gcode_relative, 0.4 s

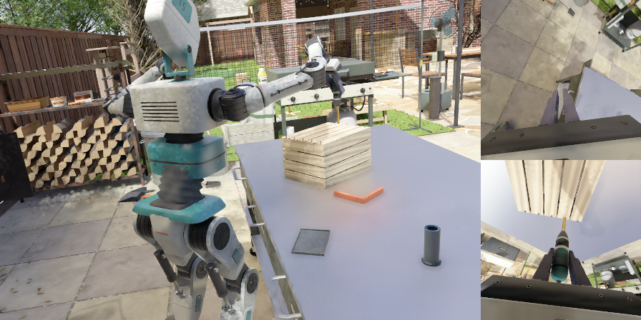R 710 -361 1104, 55 -17 -81, 30 95 0, 34. L 489 373 1067, 48 10 -87, 83 -35 43, 12. Base. Camera -1069 -991 1380, 79 54 -29, 53 -84 -11

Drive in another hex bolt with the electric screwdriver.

T1 G91 G1 X6.6 Y13.2 Z23.4 A0.0 B0.0 C0.0 S0.1
